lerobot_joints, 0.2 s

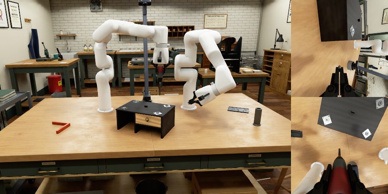R joints 72 -2 -7 101 -1 83 77, 262 81 339, 0 -3 -100, -21 -98 3, 36. L joints 14 9 -34 133 44 90 -71, 379 271 154, -30 -80 -52, -31 -44 85, 2. Camera 1756 -84 585, -96 4 -27, 5 100 -1
{"right_j1.pos": 71.7, "right_j2.pos": -2.5, "right_j3.pos": -7.2, "right_j4.pos": 101.1, "right_j5.pos": -1.1, "right_j6.pos": 83.2, "right_j7.pos": 76.5, "right_grip.pos": 40, "left_j1.pos": 14.2, "left_j2.pos": 8.5, "left_j3.pos": -34.0, "left_j4.pos": 132.7, "left_j5.pos": 43.7, "left_j6.pos": 90.0, "left_j7.pos": -70.8, "left_grip.pos": 2}

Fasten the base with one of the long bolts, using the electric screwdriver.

{"right_j1.pos": 71.7, "right_j2.pos": -2.5, "right_j3.pos": -7.2, "right_j4.pos": 100.9, "right_j5.pos": -1.1, "right_j6.pos": 83.4, "right_j7.pos": 76.5, "right_grip.pos": 0, "left_j1.pos": 14.5, "left_j2.pos": 7.6, "left_j3.pos": -31.2, "left_j4.pos": 136.8, "left_j5.pos": 47.9, "left_j6.pos": 90.6, "left_j7.pos": -86.9, "left_grip.pos": 0}
